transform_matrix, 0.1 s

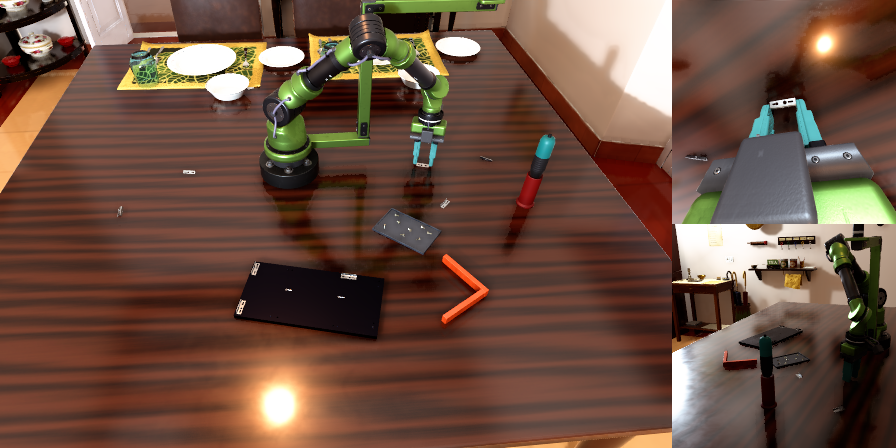R 9 393 20, 12 -4 -99, -32 -95 0, 35. Camera 1111 41 865, -71 6 -70, 9 100 0
matrix: 0.940 -0.322 0.117 0.009 -0.320 -0.947 -0.037 0.393 0.122 -0.003 -0.992 0.020; gripper: 0.035

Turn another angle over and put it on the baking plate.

matrix: 0.952 -0.284 0.114 0.018 -0.282 -0.959 -0.031 0.389 0.118 -0.003 -0.993 0.040; gripper: 0.022
